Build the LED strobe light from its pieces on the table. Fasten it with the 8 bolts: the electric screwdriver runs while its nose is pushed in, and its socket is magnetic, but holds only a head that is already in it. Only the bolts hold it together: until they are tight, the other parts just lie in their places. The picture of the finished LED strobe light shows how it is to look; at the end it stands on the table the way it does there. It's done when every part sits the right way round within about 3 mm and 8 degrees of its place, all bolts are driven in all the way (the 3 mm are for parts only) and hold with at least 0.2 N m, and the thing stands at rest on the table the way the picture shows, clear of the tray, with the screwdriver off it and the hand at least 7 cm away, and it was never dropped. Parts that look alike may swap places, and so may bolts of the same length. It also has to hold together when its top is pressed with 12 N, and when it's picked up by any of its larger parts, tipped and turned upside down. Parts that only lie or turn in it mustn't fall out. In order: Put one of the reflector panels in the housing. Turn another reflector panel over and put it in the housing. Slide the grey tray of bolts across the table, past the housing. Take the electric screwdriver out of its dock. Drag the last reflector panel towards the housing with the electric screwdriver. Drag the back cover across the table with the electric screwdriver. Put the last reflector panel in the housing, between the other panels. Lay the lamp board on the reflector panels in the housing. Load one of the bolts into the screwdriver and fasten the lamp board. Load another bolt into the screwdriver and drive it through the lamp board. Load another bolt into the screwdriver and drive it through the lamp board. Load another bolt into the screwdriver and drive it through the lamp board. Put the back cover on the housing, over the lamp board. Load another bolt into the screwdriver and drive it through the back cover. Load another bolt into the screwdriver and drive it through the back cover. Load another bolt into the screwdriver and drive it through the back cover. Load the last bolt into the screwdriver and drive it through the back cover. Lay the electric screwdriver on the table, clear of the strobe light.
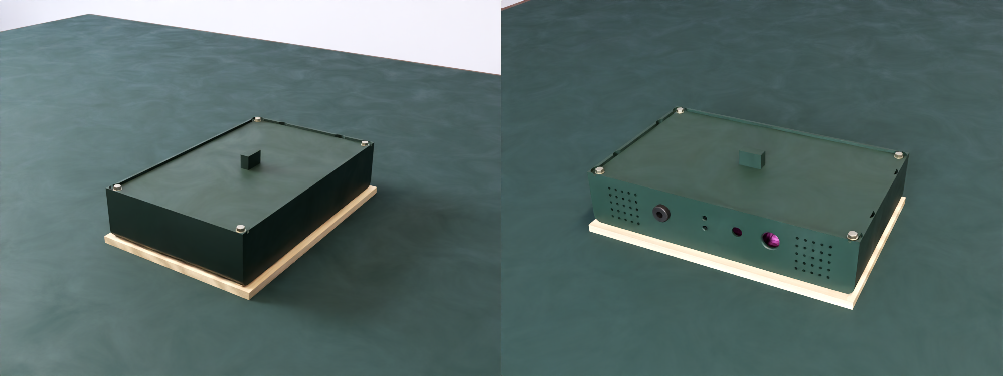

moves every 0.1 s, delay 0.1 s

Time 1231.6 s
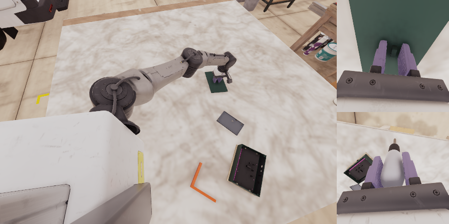C566 R580595168513598482418500442034e538545104 L590669392501600499401501490024e524595355

hold
hold
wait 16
L501500500500500500493
hold
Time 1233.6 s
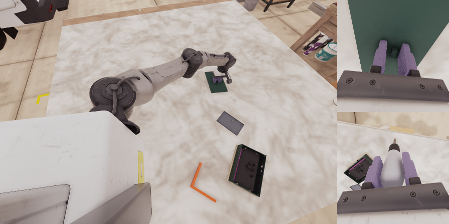C566 R580595168513598482418500442034e538545104 L590669392501600499401501490024e524595354

hold
L500500500500500500504
L500500500500500500504
L500500500500500500504
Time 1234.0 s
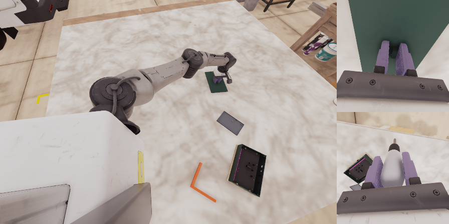C566 R580595168512598482418500442034e538545104 L591669392501600499401501490018e524596354

L500500500500500500504
hold
L500500500500500500504
L500500500500500500504
hold
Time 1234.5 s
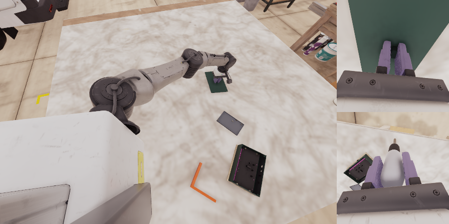C566 R580595168513598482418500442034e538545104 L591669392501600499401501490012e524596354

hold
L501500499500500500504
hold
hold
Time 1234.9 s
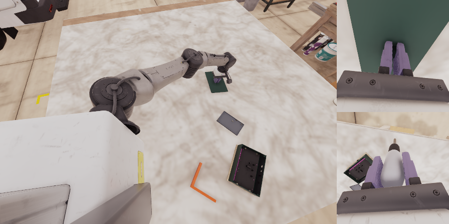C566 R580595168513598482418500442034e538545104 L590669392501600499401501490007e524596354

hold
hold
L500500500
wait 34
L500496500
L500489500
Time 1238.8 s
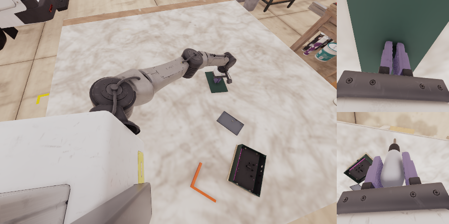C566 R580595168513598482418500442034e538545104 L590669392501600499401501490007e524596354

L500478500e490482515
L500468499
L500465492500501500500
L498468482500502500500
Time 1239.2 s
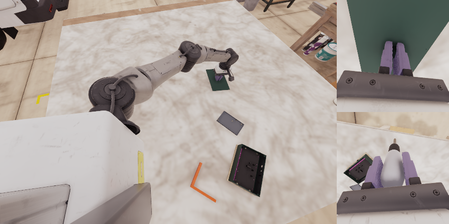C566 R580595168513598482418500442034e538545104 L590661392501600499401501490007e520589360

L495477468500503500500
L493487457499504500500
L493494451499505501500e487490510
Re500498501 L495495449499505501500
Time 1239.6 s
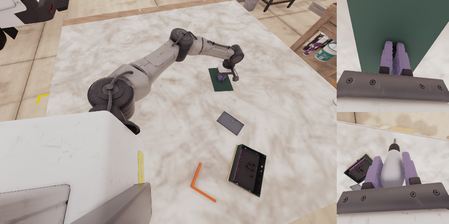C565 R580595168512598482418500442034e538545104 L588651380501600500400501494007e511582368

L495494449500505500500
L495493449500506500500
L494495450499506500500
L495495450499505500500
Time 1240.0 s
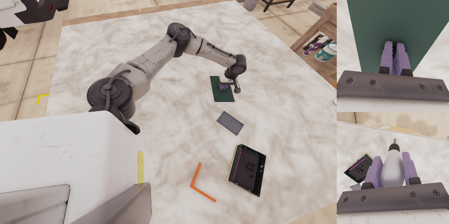C566 R580595168513598482418500442034e538545104 L585648355500600500400500503007e509578369

L495496450499505500500
L495496450500505500500
L493496450500505500500
L492496450499505501500
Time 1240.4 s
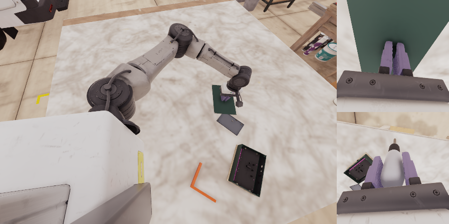C566 R580595168513598482418500442034e538545104 L583646337500600500400501510007e511579368

L493496450499506501500e516499490
L494496450500506500500
L495494450500505500500
L495492450500505500500
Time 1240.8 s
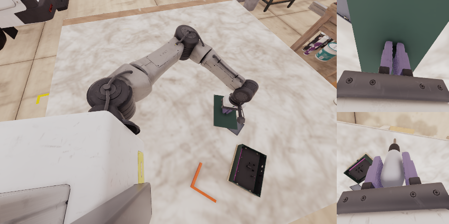C566 R580595168512598482418500442034e538544104 L580644315500600500402500518007e518578364

L494493450500505500500e523499481
L493495450499505500500
L493496450499505500500
L493496451500506500500
